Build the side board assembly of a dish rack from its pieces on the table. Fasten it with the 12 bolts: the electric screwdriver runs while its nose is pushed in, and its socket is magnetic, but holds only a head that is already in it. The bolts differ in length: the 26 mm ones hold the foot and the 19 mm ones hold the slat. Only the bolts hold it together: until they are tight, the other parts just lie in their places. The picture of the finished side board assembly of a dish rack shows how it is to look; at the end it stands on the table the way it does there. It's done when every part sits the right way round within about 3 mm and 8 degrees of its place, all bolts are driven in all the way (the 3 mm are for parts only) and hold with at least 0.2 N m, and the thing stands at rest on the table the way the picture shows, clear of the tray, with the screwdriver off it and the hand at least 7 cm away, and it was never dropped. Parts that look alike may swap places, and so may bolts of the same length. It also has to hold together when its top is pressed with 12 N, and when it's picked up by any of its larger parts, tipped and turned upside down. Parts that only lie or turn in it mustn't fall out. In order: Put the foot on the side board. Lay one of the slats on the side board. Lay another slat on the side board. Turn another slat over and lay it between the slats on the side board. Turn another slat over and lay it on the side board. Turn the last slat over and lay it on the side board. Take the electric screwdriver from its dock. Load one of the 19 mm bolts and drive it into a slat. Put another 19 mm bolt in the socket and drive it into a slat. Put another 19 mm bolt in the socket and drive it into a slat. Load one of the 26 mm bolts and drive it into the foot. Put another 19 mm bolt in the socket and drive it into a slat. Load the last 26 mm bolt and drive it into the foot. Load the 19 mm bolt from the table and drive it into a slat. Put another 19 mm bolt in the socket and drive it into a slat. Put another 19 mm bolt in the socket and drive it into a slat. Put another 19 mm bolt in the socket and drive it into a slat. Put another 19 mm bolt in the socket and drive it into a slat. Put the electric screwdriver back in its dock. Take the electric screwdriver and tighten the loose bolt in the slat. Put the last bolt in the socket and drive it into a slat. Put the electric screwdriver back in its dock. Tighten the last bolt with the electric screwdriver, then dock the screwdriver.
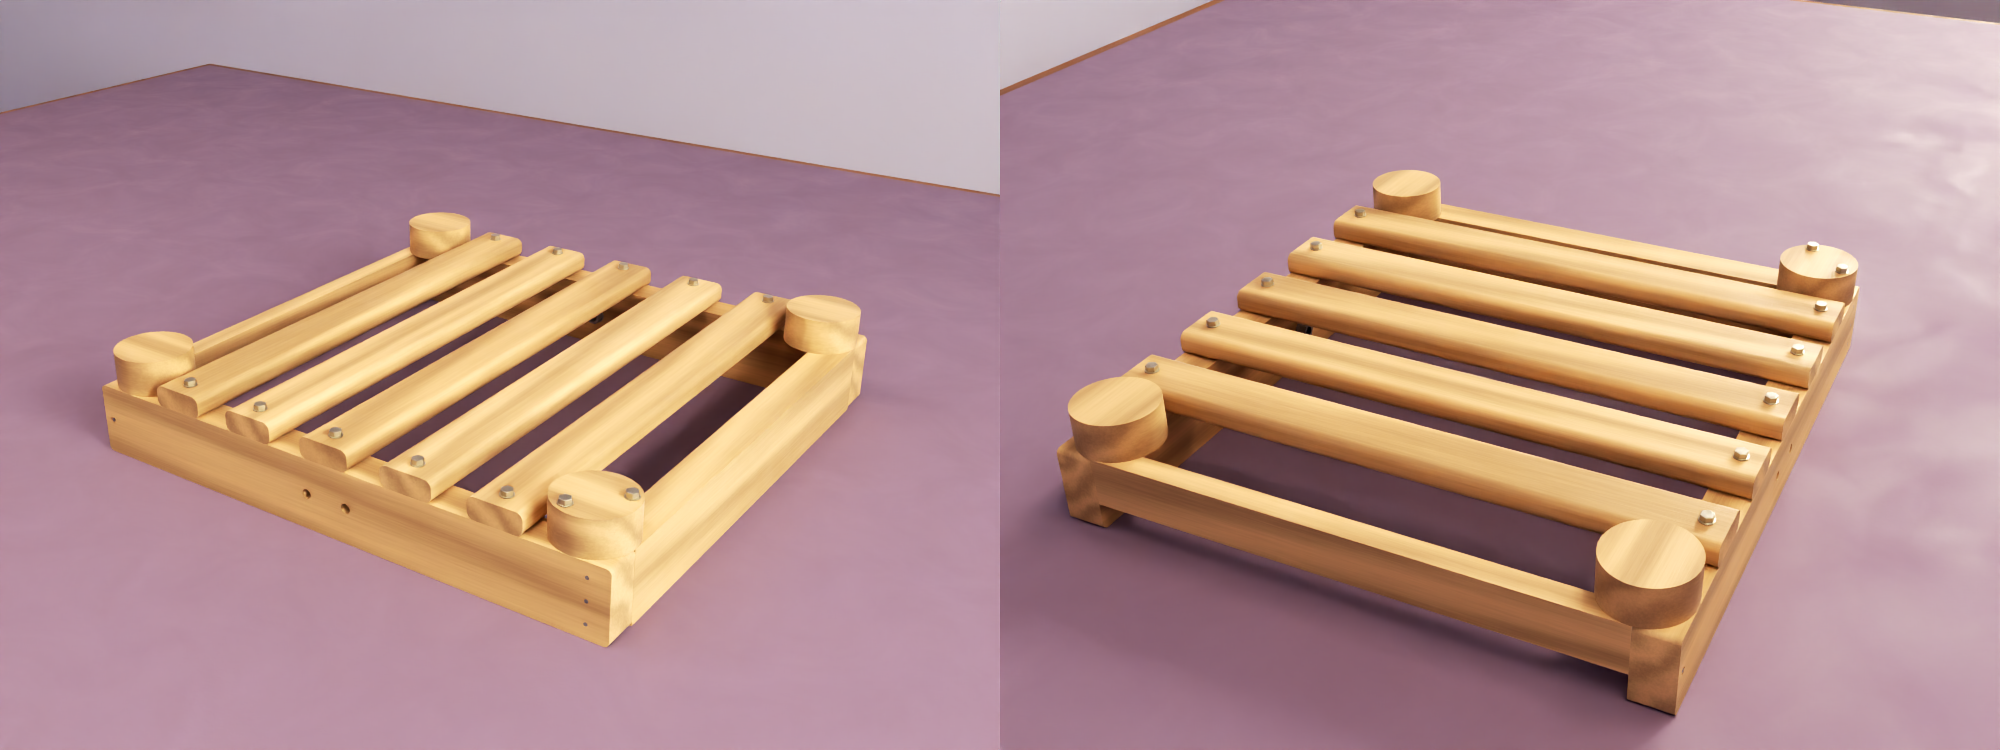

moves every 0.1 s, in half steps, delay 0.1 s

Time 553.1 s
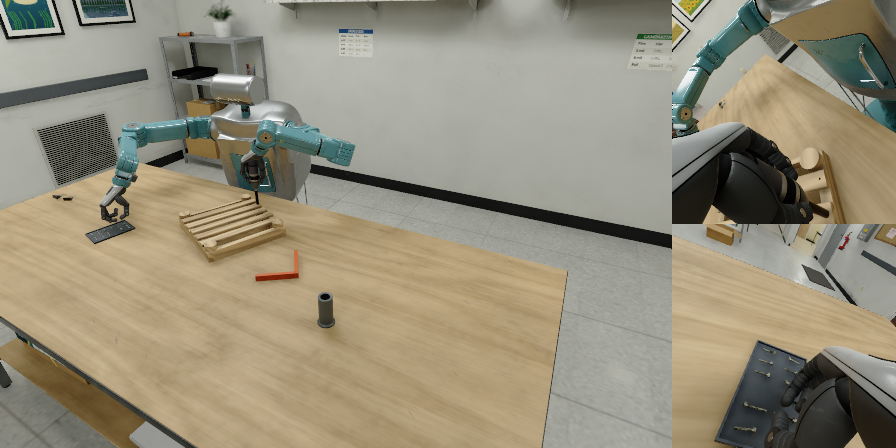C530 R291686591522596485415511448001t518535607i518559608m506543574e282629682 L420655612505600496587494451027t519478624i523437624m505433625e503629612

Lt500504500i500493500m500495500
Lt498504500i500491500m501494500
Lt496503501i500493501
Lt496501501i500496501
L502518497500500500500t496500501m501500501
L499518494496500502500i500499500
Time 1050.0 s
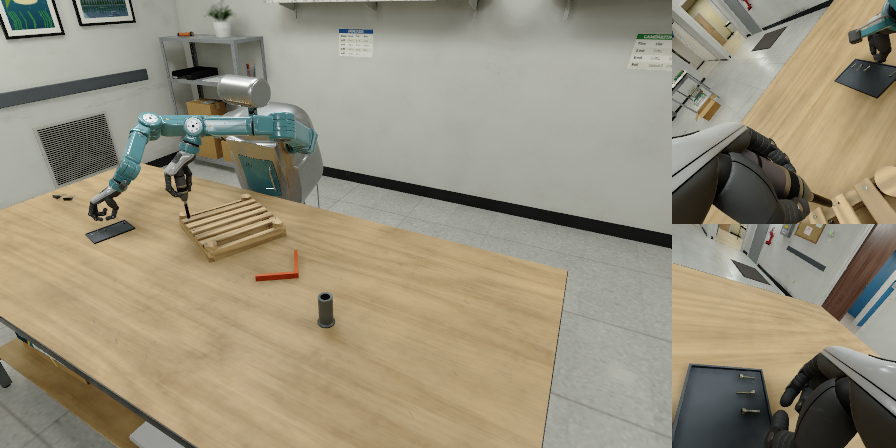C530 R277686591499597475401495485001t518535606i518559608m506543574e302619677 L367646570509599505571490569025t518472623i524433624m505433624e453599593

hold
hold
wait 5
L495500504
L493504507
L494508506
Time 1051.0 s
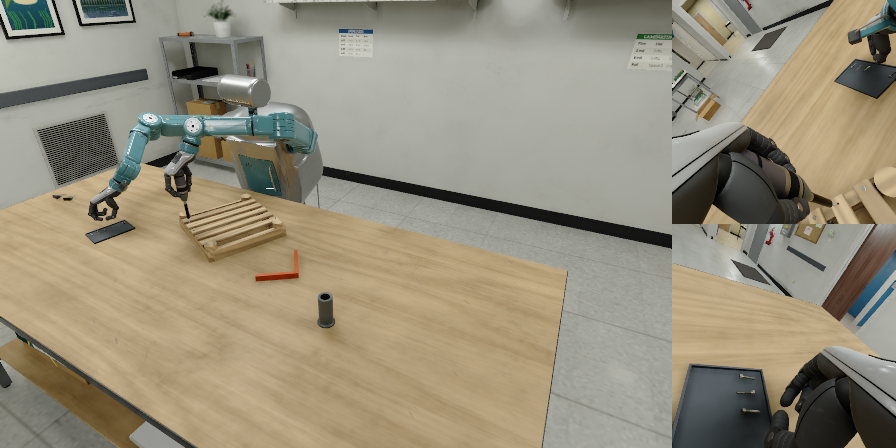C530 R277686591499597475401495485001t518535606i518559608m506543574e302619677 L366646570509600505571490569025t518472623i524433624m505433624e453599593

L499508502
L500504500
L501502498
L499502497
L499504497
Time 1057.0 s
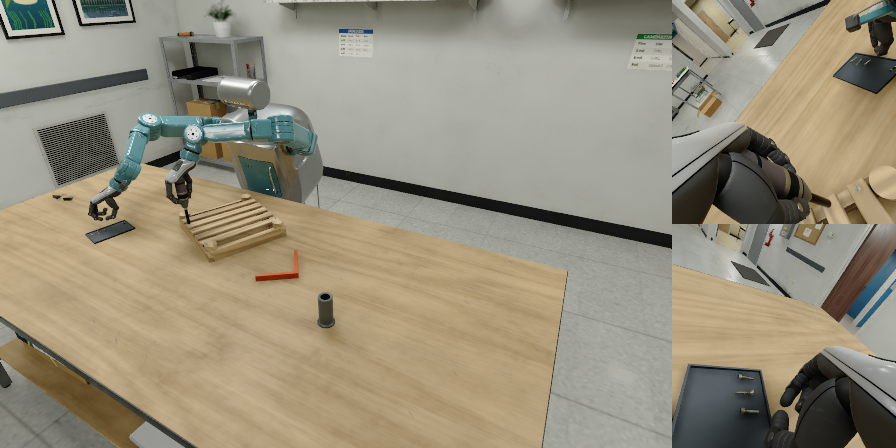C530 R277685591498597475401494485001t518535606i518559608m506543574e301620677 L365653571508600505570491571024t518473623i523433624m504433624e452601592

hold
hold
hold
hold
hold
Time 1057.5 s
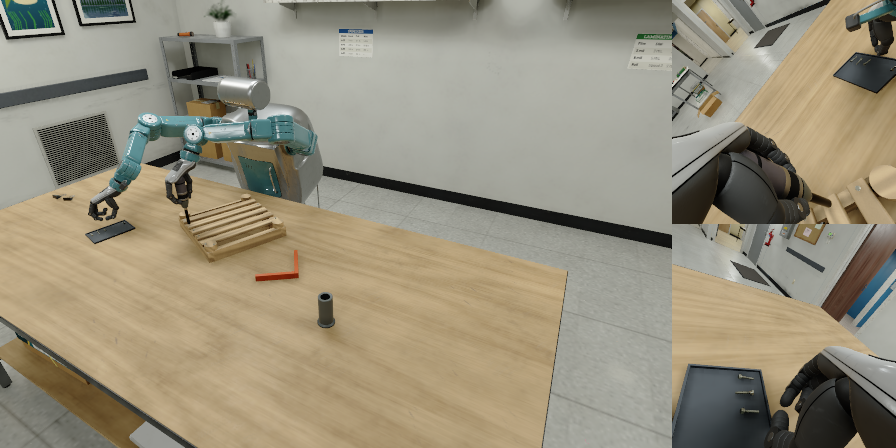C530 R277685591498597475401494485001t518535606i518559608m506543574e301620677 L365653570508600505570491571025t518473623i524433624m505433624e452601592

L501512498
L499514497
hold
L501514498
hold
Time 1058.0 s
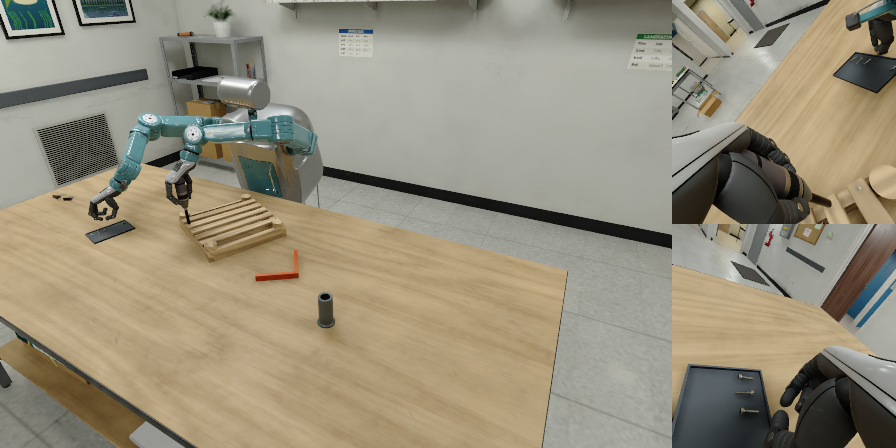C530 R277685591498597475401494485001t518535606i518559608m506543574e301620677 L365653570508600505570491571025t518473623i524433624m505433624e452601592

hold
hold
hold
hold
hold
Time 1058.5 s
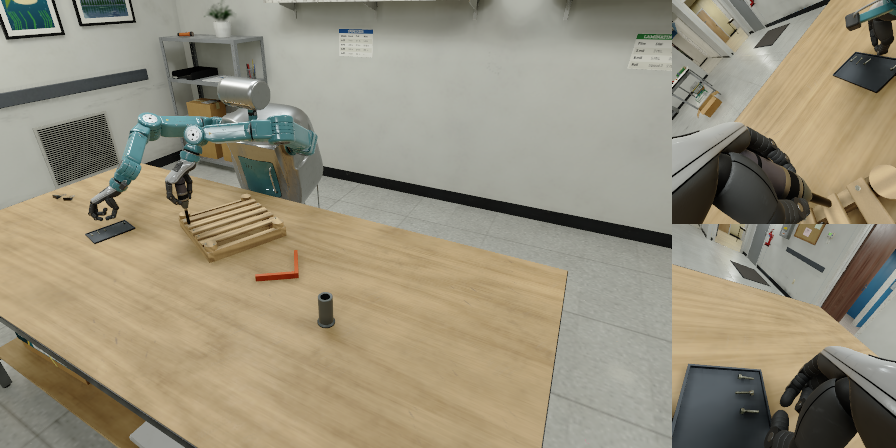C530 R277685591498597475401494485001t518535606i518559608m506543574e301620677 L365653570508600505570491571025t518473623i524433624m505433624e452602592

hold
hold
hold
hold
L501514498t502469488
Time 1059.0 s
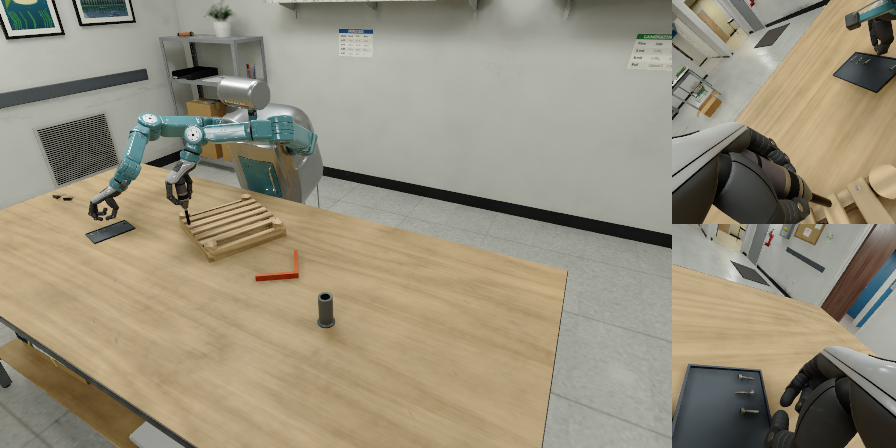C530 R277685591498597475401494485001t518535606i518559608m506543574e301620677 L365654570508600505570491571025t518473623i524433624m505433624e452602592

L501516498
L501518498
L500520500
L500522500
R499502497 L500524500
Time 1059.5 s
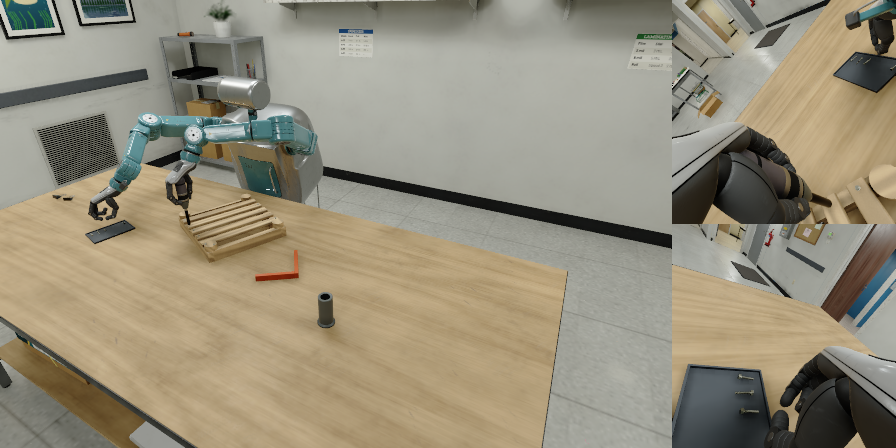C530 R277685591498597475401494485001t518535606i518559608m506543574e301620677 L365654570508600505570491571025t519473624i524433624m505433624e452602592

L501526498
Lt501467486i498515496m501513495
hold
hold
Li498515495
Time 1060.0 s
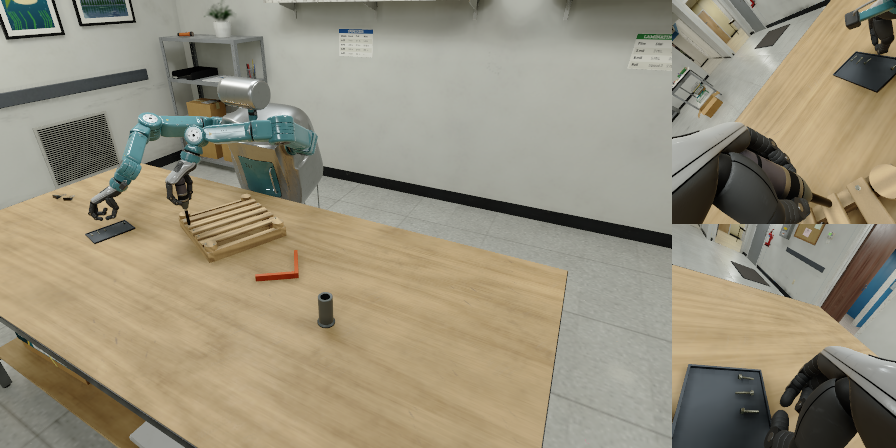C530 R277685591498597475401494485001t518535606i518559608m506543574e301620677 L365654570508600505570491571025t519473623i524433625m506433624e452602592

L500526500m500513494
hold
hold
hold
hold
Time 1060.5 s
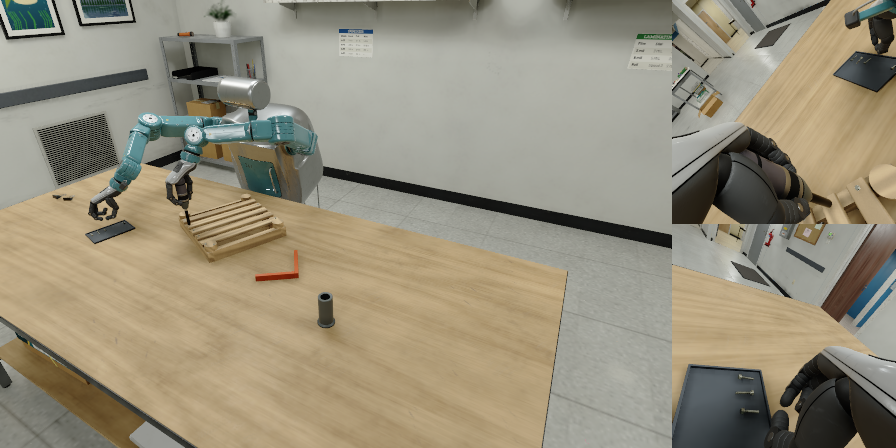C530 R277685591498597475401494485001t518535606i518559608m506543574e301620677 L365654570508600505570491571025t518473623i524433624m506433624e452602592

hold
hold
L501526498
hold
hold
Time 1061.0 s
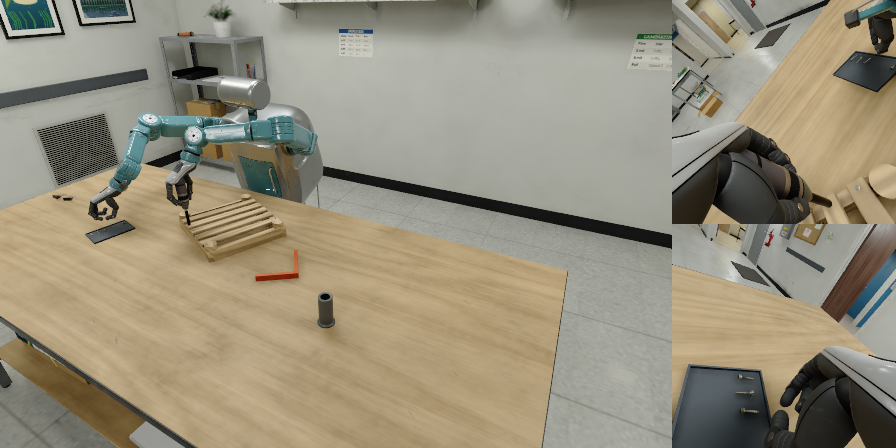C530 R277685591498597475401494485001t518535606i518559608m506543574e301620677 L365654570508600505570491571025t518473623i524433624m506433624e452602592

hold
hold
hold
L500526500
hold
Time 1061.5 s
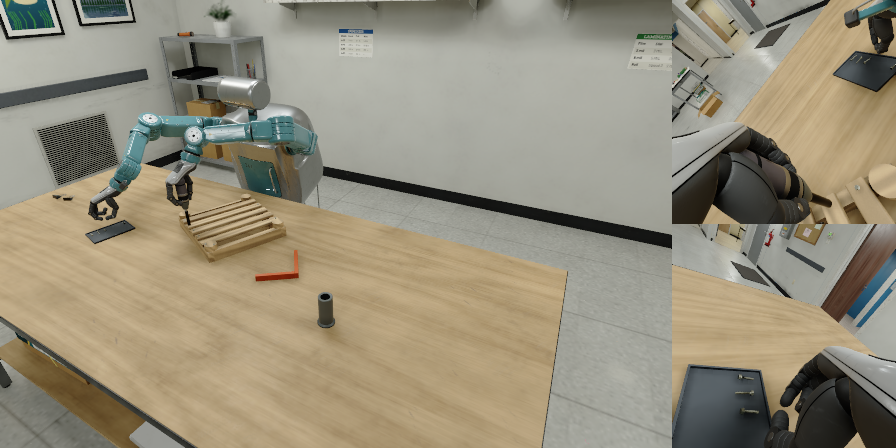C530 R277685591498597475401494485001t518535606i518559608m506543574e301620677 L365654570508600505569491571024t520473623i524433624m505433624e452602592

L500526500501500498500
hold
hold
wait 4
L501526498501492498500
L501522498501486498500
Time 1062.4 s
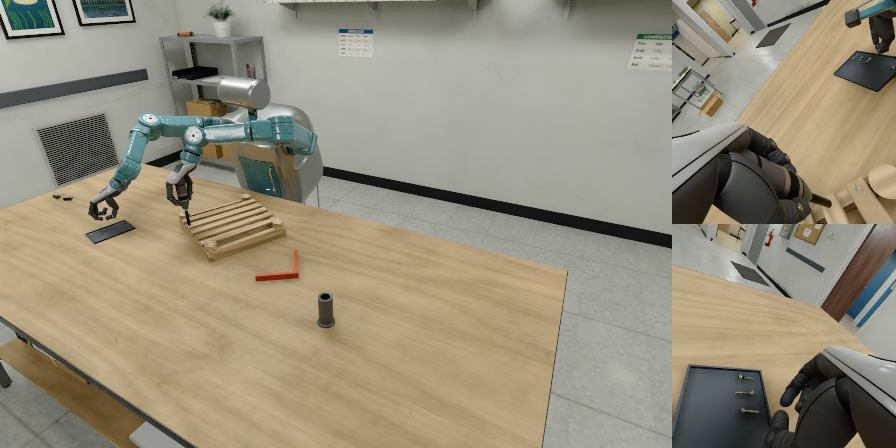C530 R277685591498597475401494485001t518535606i518559608m506543574e301620677 L365654571508600505569491572025t519473623i524433624m506433624e452602592

L501510498501486498500
L501496498501490498500
L501490498500500500500
L503492499500508500500
L501490498t501468486m500514494
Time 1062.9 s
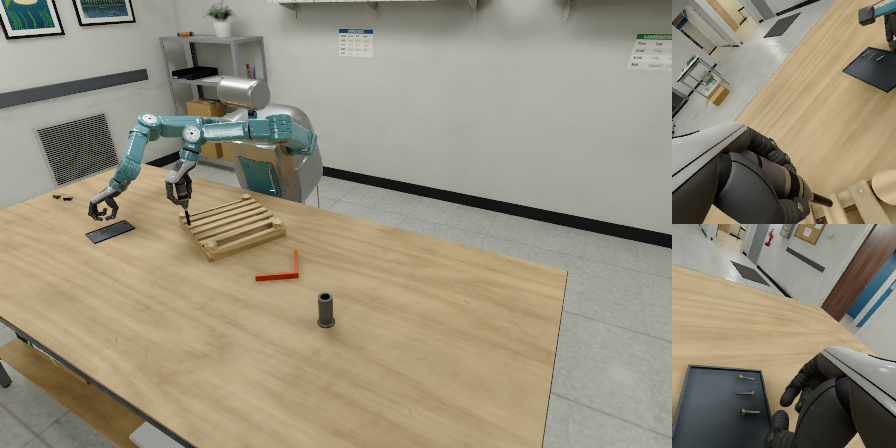C530 R277685591498597475401494485001t518535606i518559608m506543574e301620677 L365653571508599506564490576025t518472623i524433625m506432624e450601593

L501486498500498500500
L500488500
hold
hold
hold
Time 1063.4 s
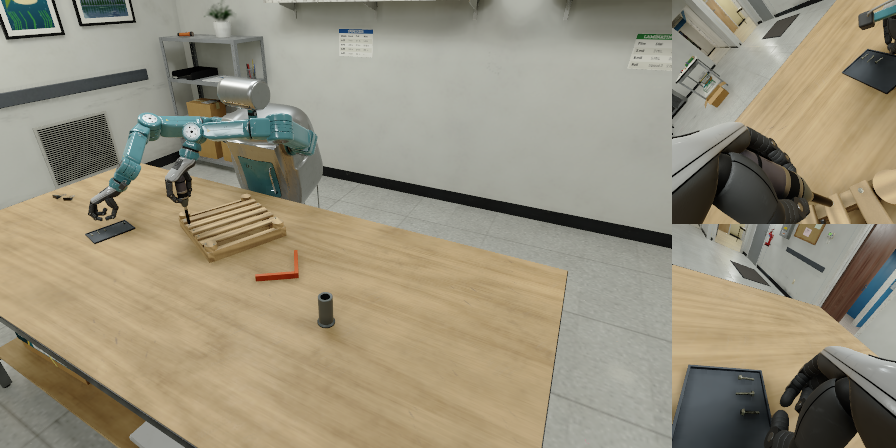C530 R277685591498597475401494485001t518535606i518559608m506543574e301620677 L366652570508599506564490576025t518472623i524433625m506432624e451600593

hold
L500498500
hold
hold
hold
hold
hold
hold
hold
hold
hold
hold
hold
hold
hold
hold
hold
hold
hold
hold
hold
hold
hold
hold
hold
hold
hold
hold
hold
Lm500515493
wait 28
Lt502468487
hold
hold
hold
hold
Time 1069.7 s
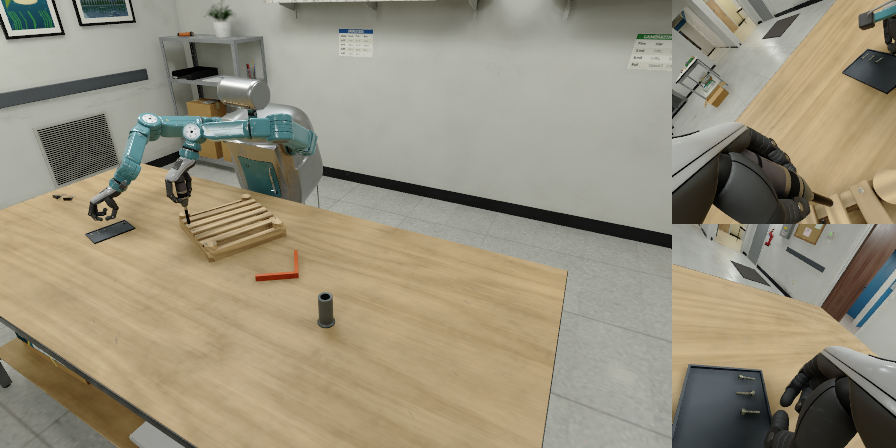C530 R277686591498597475401494485001t518535606i518559608m506543574e301620677 L366652570508599506564490576025t519472623i524433625m506432624e451600593

R501502498500502500500
R502504489500508500500
R505510482500512500500
R504516476500512500500
R503520478500512500500
R503520485499512502500
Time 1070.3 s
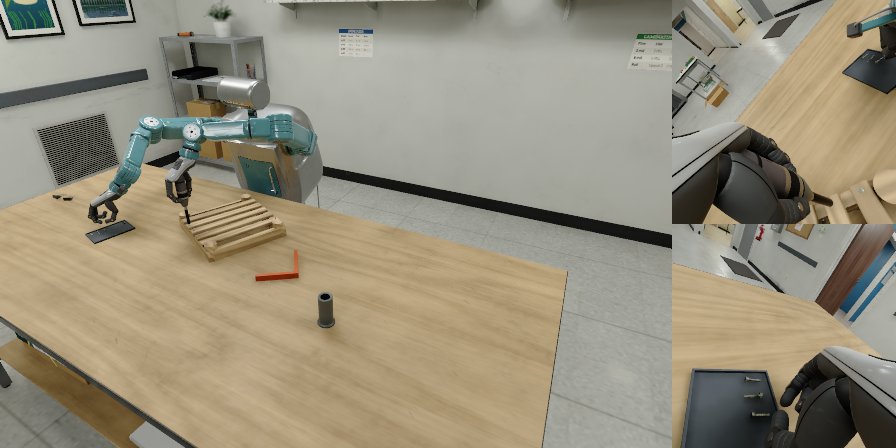C530 R277688588496597475401494492001t518535606i518559608m506543574e304622672 L366652570508599506564490576025t519472623i524433625m506432624e451600593

R503520492499510502500
R501516498
R500514500500502500500
R500512500
R500508500
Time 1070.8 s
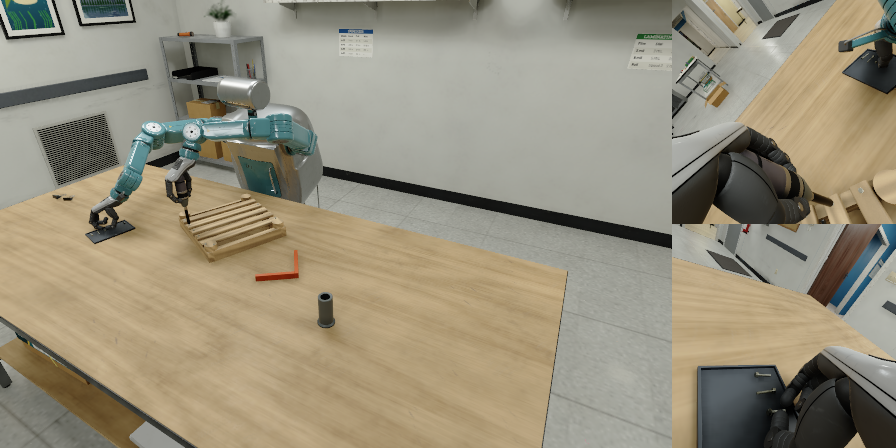C530 R278693585494597476400494499001t518535606i518559608m506543574e307626668 L366652570508599506564490576025t519472623i524433625m506432624e451600593

hold
hold
Rt500499501
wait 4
Rt500499502
Ri500501500
hold
Rt500498502
hold
hold
Ri499500500 Lt501468487
hold
Rt500497502
hold
Ri500499500
hold
hold
hold
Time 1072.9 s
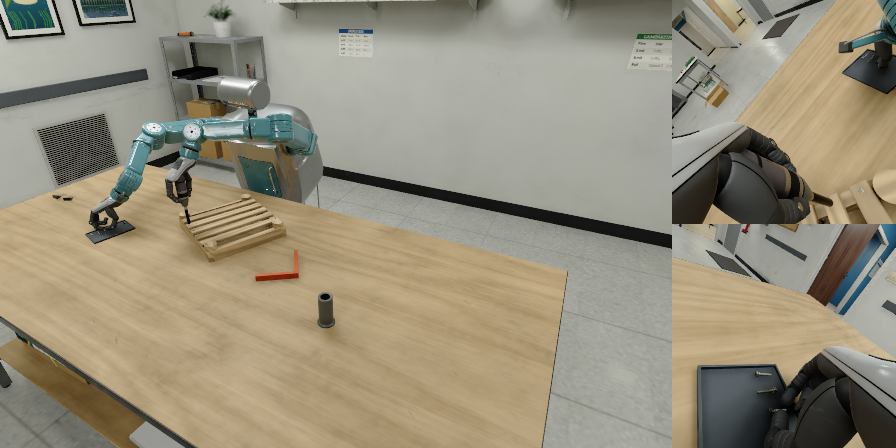C530 R278693585494597475400494499000t518535606i518558608m506543574e307626668 L366652570508599506564490576025t519472623i524433625m506432624e451600593

Rt499497502
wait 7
Rt500496502
hold
hold
Ri500501500
hold
Rt499497502
hold
Rt499500500i500498499m500500499
Rt500503498i500496498m500500497 Lt501469487
Ri501496498
R500506500m500500497
Rt500498502i499502502m500500499
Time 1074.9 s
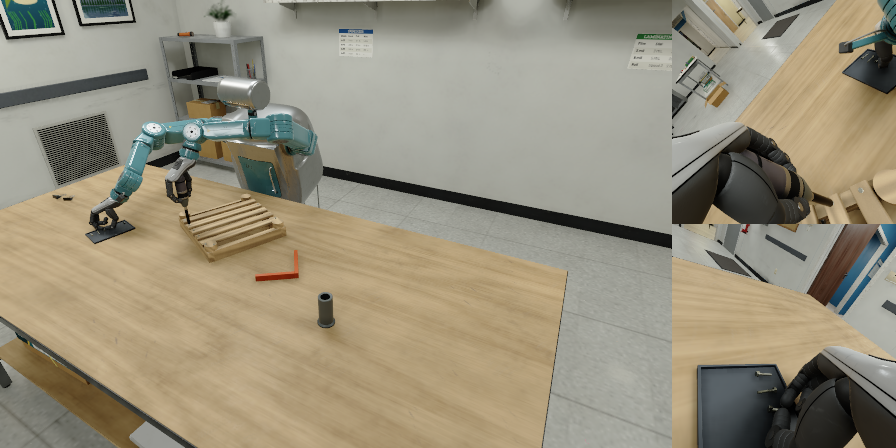C530 R277693585494597475400494499000t518537604i519556606m506543571e308627668 L366652570508599506564490576025t519472623i524433625m506432624e451600593

Ri499503502m500500502
Ri499504503
hold
R499504502m500500502
Rt500501501i500498500
R499504502t500504501i501495500
hold
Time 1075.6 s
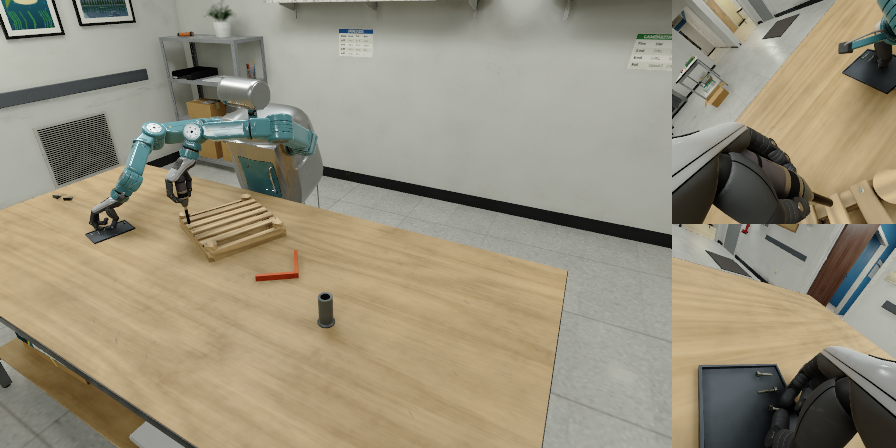C530 R278693585494597475400493499000t518537606i518558608m506543574e308626668 L366652570508599506564490576025t519472623i524433625m506432624e451600593

Ri501495499
R500504500t500503500i500496499
Rt500499500i500499500
Rt500501499i500498499m500500499
Rt501503497i501496497m500500497
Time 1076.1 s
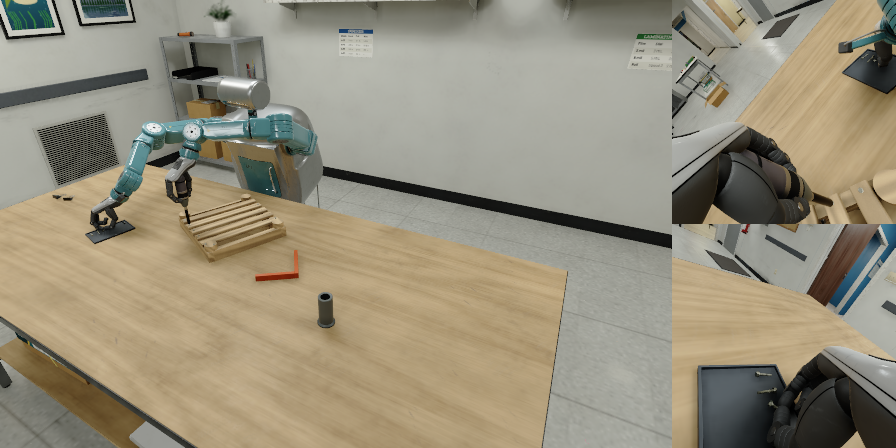C530 R278693585494597475400494499000t518540606i519553608m506543574e308626668 L366652570508599506564490576025t519472623i524433625m506432624e451600593

hold
R500506500t500504498m500500497
R500506500i500496498m500500497
Rm500500497
Rm500500497
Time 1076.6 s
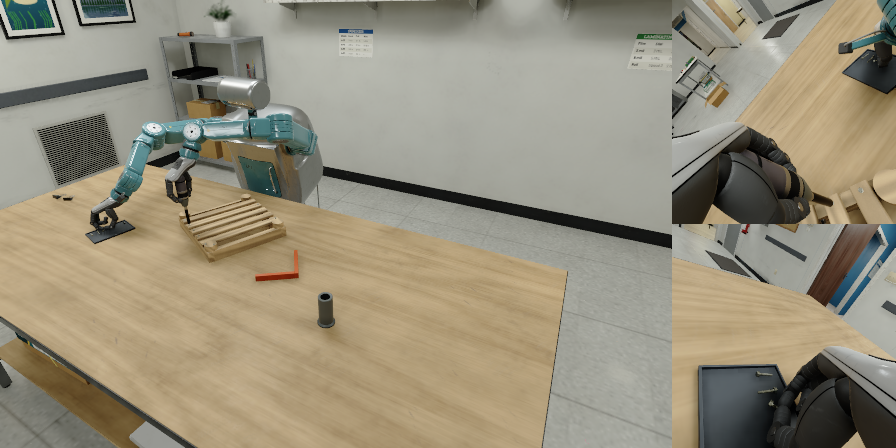C530 R278693585494597475400493499000t518540606i519553608m506543570e308627668 L366652570508599506564490576025t519472623i524433625m506432624e451600593

R501502503m500500497
R501496503m500500497
R498488503m500500497 Lm499516493
R499480502m500500497
R500476500m500501498
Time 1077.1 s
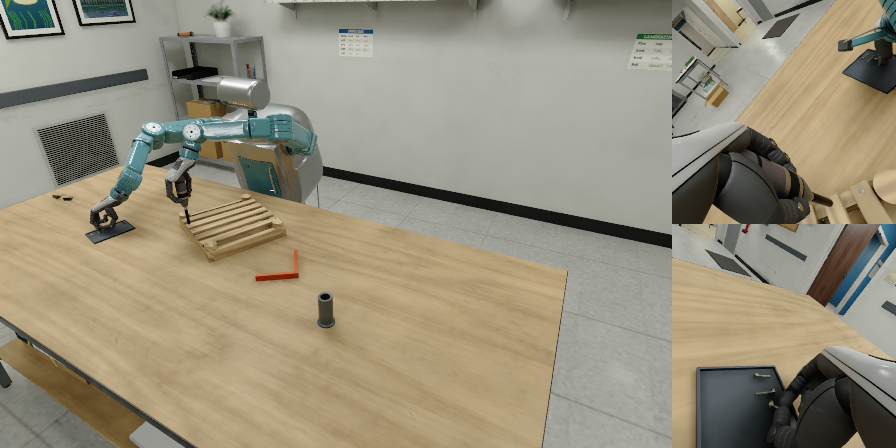C530 R277691586494597475400494499000t518540606i519553608m506544565e307626668 L366652570508599506564490576025t519472623i524433625m505432624e451600593

R502480501
R499488502m500501499 Lm501515493
hold
hold
hold
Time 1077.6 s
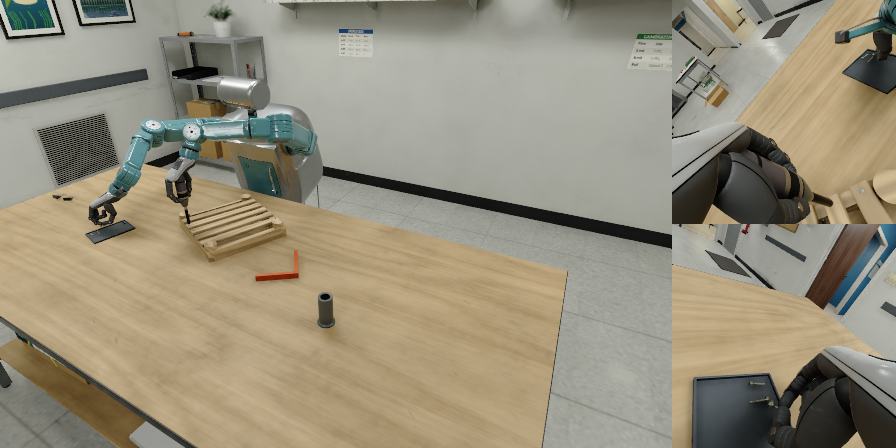C530 R277688586494597475400494499000t518540606i519553608m506545563e307624669 L366652570508599506564490576025t519472623i524433625m506432624e451600593

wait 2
Lt500469487
hold
R502498501 L500496500
R503496502500498500500 L500490500
R502492504499496497500 L498480499
R506488506499494497500e492484512 L499470502
R510486511499492494500 L498464503501504503500e505484508
R515484514498488492500 L496460509503510507500
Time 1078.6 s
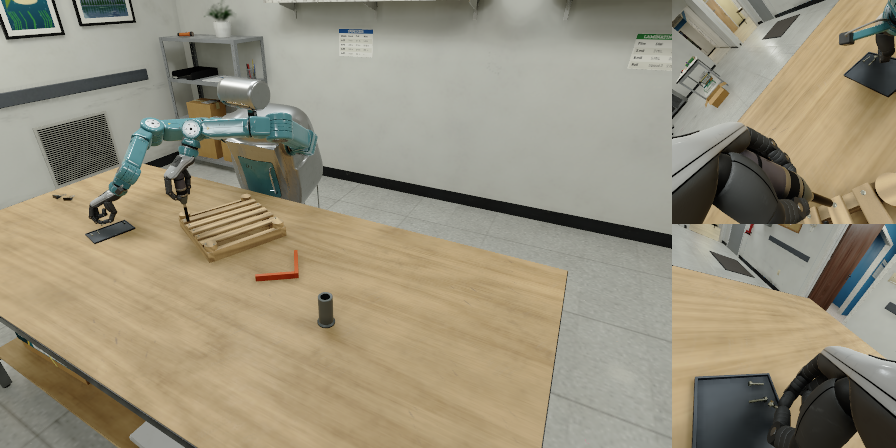C530 R278686586496597475400495496000t518540606i519553608m506545563e306622671 L365648570508599506564490576025t518472623i524433625m506432624e451599593

R518480519495484490500 L491456518504514512500
R520480525496480488500 L484456528506522516500
R521476526493476486500 L480458535506530520500
R528474530491474485500 L477466542506538528500
R534474536488470482500 L475474548505544532500
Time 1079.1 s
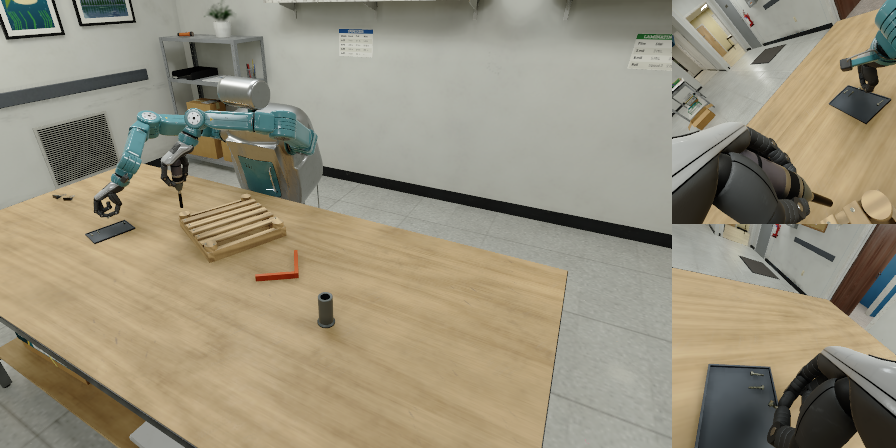C530 R284681591509595472402504480000t518540606i519553608m506545563e299617682 L362637576498600509577496564025t518472623i524433625m506432624e454598593

R538474541487466480500 L474480555506548535500t501469487e530536479
R541470546484464477500 L472484558504550538500
R548470551482462476500 L469490561501550542500
R551476550480460475500 L468498560500548540500
R549478549478460476500 L469500559495546540500
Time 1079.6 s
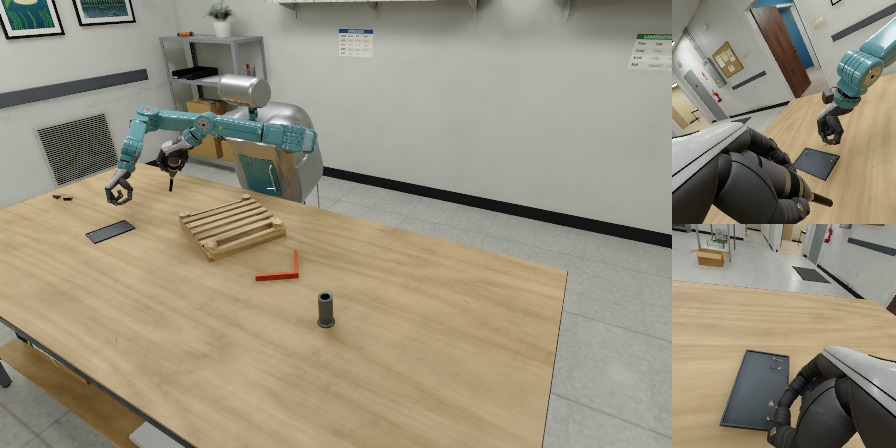C530 R296673603535587466415515450000t518540606i519553608m506545563e290617704 L354632591472594519594523526025t518472623i524433625m506432624e461609587

R546480550477462477500 L472502561494542539500
R544484546477466477500 L473508556495536537500e484564487
R540488541478470479500e496530557 L471512548494530532500
R535490537482472481500 L471516536494524524500
R533488534482476484500 L476512532495518518500
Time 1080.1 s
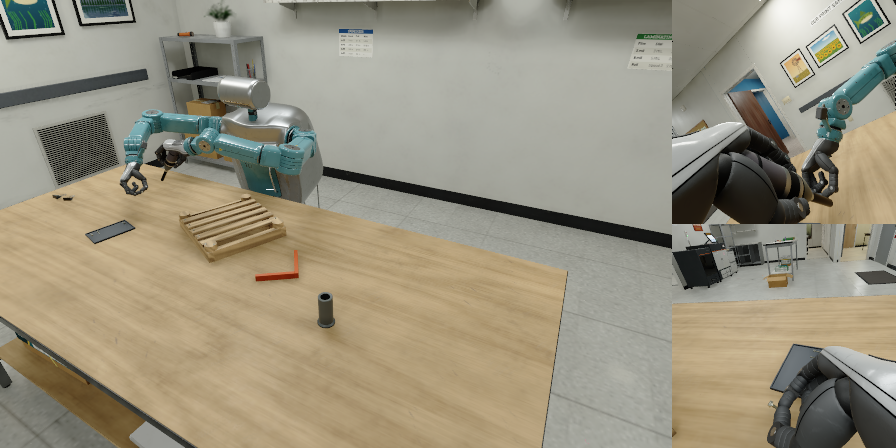C530 R309668615562570466439517423000t518540606i519553608m506545563e287626723 L345634606450582528584554491025t518472623i524433625m506432624e458626584

R530496531483480486500 L481516521498512511500
R524496525484484487500 L485514512499506504500
R519496522488488490500 L490508508
R517498518491490492500 L496506507
R513500513492492495500
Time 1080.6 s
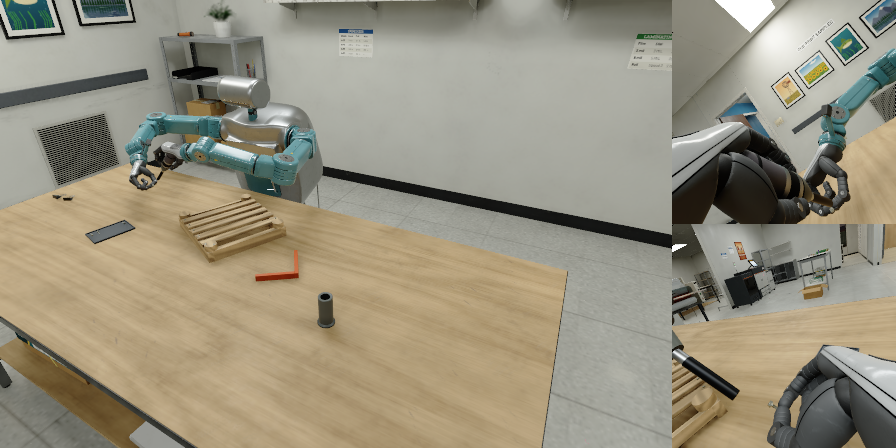C530 R316665622575557468454510412000t518540606i519553608m506545563e288631732 L340637611445578531577561482025t518472623i524433625m506433624e453634584

R509500508 L500500500
R505498503497498498500
hold
hold
hold
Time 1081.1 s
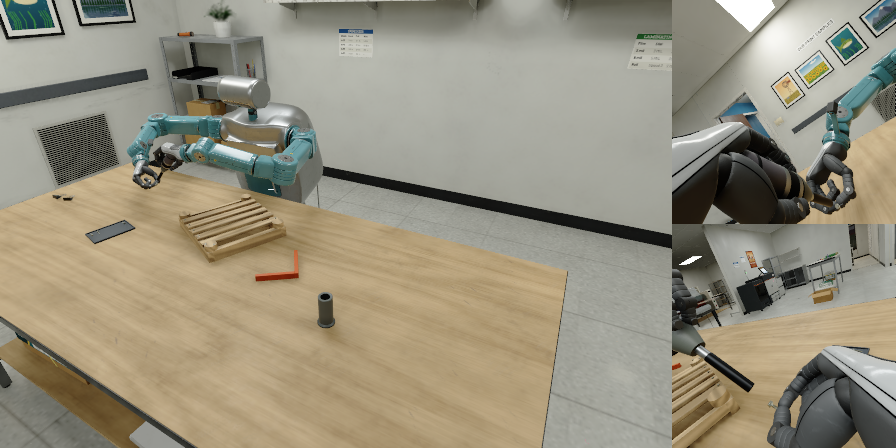C530 R319665624578554468458507410000t518540606i519553608m506545563e288633734 L339638612446578531577561482025t518472623i524433625m506432624e452634585

hold
hold
hold
hold
hold
hold
hold
hold
hold
hold
hold
hold
hold
hold
hold
hold
hold
hold
hold
hold
hold
hold
hold
hold
hold
Lm500516492
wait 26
L499502502
L496508502
L494514506
L493514507
L493512507
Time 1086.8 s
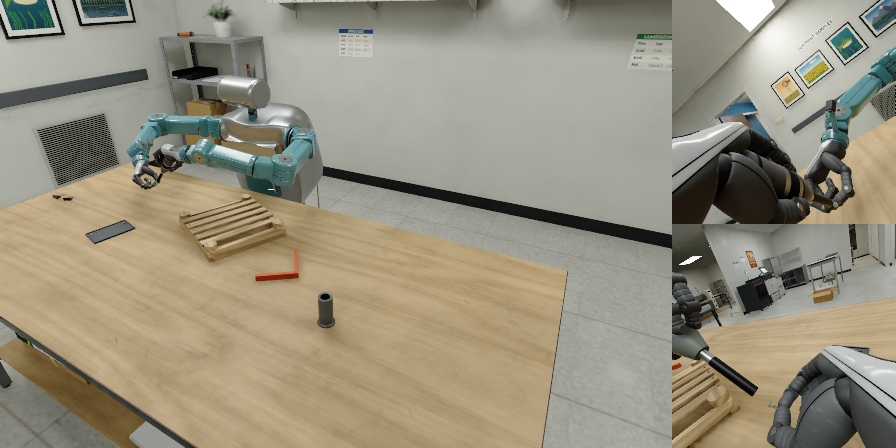C530 R318665624578554468458508410000t518540606i519553608m506545563e288633734 L338640612446578531577561482025t518472623i524433625m506433624e452635585

L491508506
L492506505
L493506503
L496504502
L497502501
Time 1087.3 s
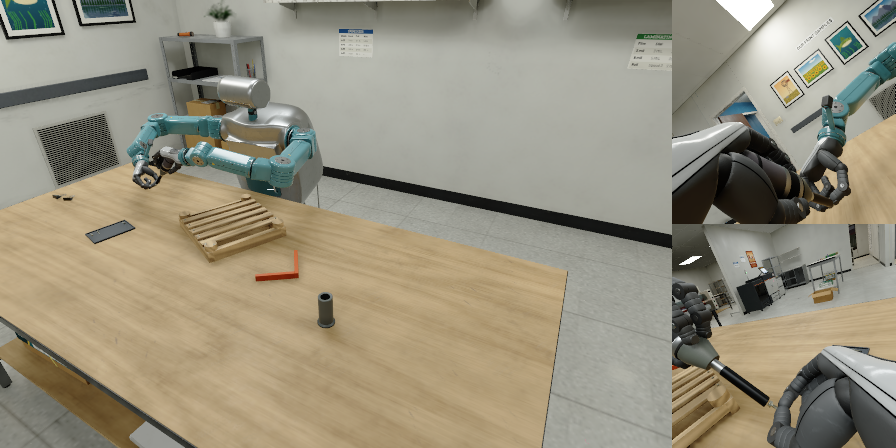C530 R318665624578554468458508410000t518540606i519553608m506545563e288633734 L336642614446578531577561482025t518472623i524433625m506433624e450636585

hold
hold
hold
hold
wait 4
L499500502488512507500
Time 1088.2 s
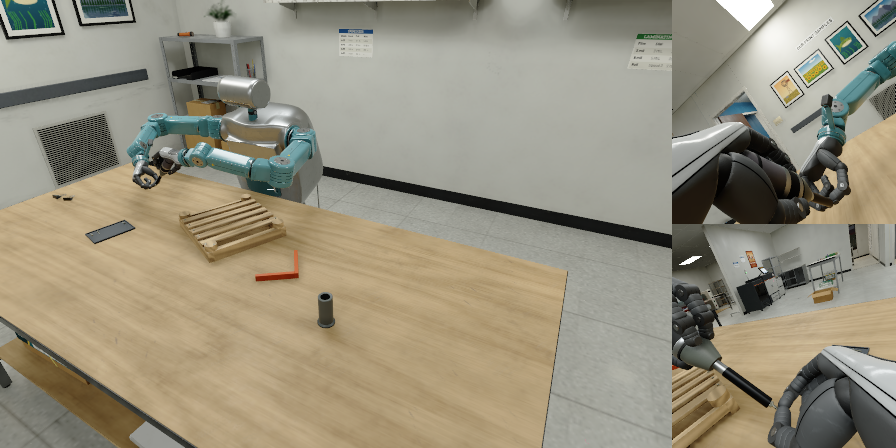C530 R318665624578554468458508410000t517540606i519553608m506545563e288633734 L336643614446578531577561482025t518472623i524433625m506433624e450636585

Rt501504498 L501500503473532516500
L501500503464544522500
L498498503460548524500
L499496504457548525500e452512514
L501498503457548525500
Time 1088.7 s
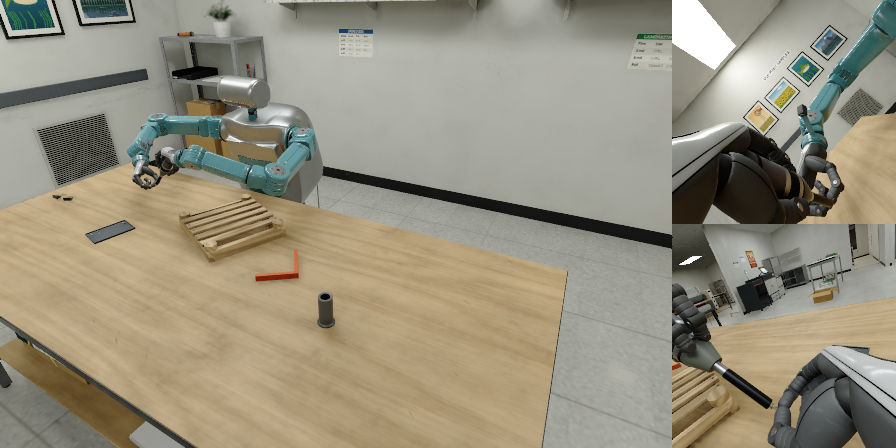C530 R318665624578554468458508410000t517540606i519553608m506545563e288633734 L336643614443577528559562448025t518472623i524433625m506433624e442645588

L502500501469536518500
L502498501
L501498498506492494500
L498498496525470483500
L497500498537456476500e543496482
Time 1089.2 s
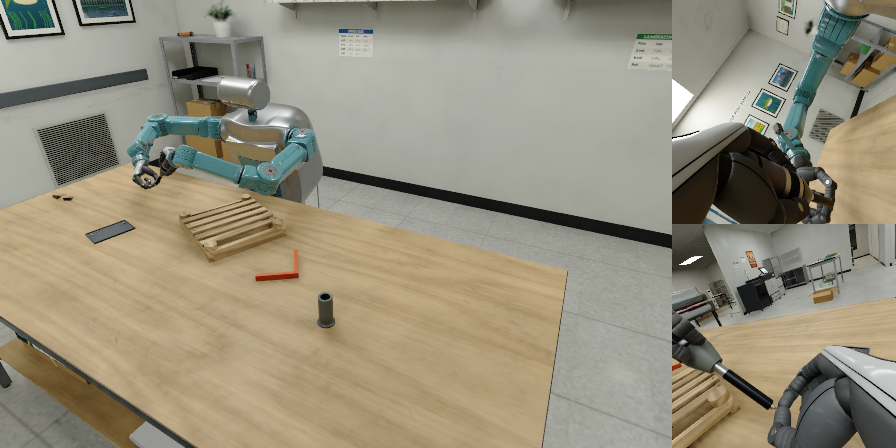C530 R319665624578554468458507410000t517540606i519553608m506545563e288633734 L336643614440576527538556426025t519472623i524433625m506432624e436645590

L497498501541452477500
L499498502541452477500
L502498501541452477500e544450484
L503498502539454477500
L503498502536458478500e533404493
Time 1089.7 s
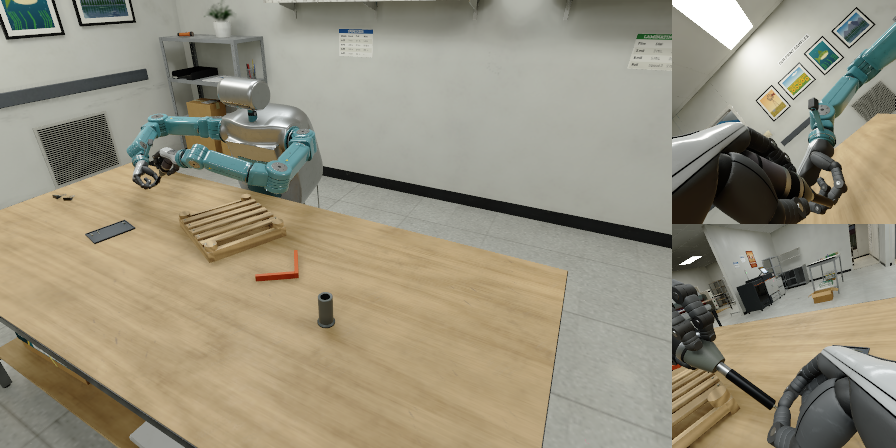C530 R319665624578554468458508410000t517540606i519553608m506545563e288633734 L335643614445578530573562473025t519472623i524433625m506432624e447640585

L502500501534462481500e521384504
L501500498530466484500e513390513
L503500499527470484500e504432512
Re500492500 L502500501528470483500e499486504
L501500498532464480500
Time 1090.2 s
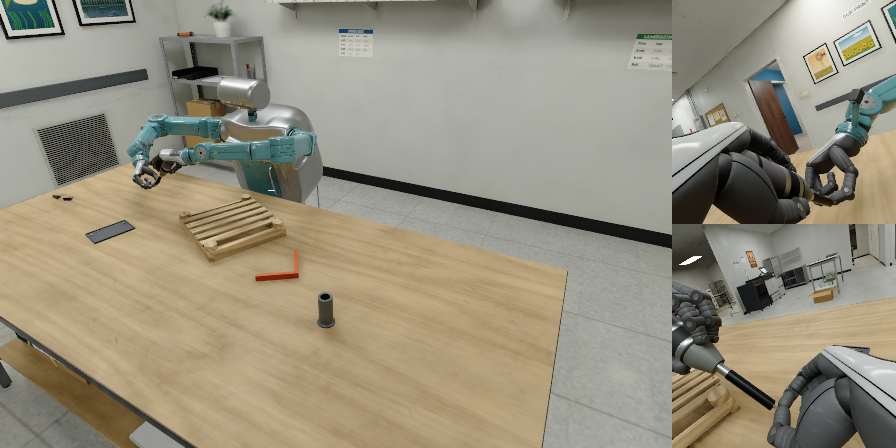C530 R319665624578554468458508410000t517540606i519553608m506545563e288634734 L336644614447577535584551516025t519472623i524433625m506432624e453616586

L499496497535458480500
L498500499524470485500
L497498498509490494500
L500496500487516506500
L502496504470536516500
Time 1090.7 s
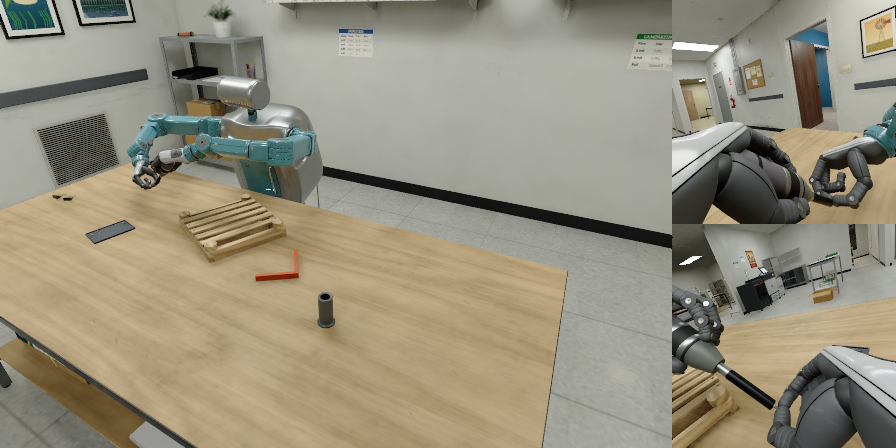C530 R318665624578554468458508410000t518540606i519553608m506545563e288632734 L335644614447576538582533547025t519472623i524433625m506432624e451619586

L502498504466540519500
L501498503469534518500
L497498501473530516500e498538492
L497498501470534516500e490598486
L501500498466540519500
